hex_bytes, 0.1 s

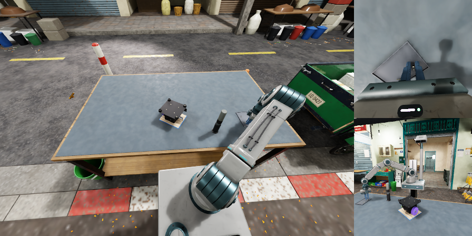R 551 737 546, -3 100 1, -46 0 -89, 11. Base. Camera 757, 0 78 62, 100 0 0

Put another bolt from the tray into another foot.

8017FF80E800800800E68800800800
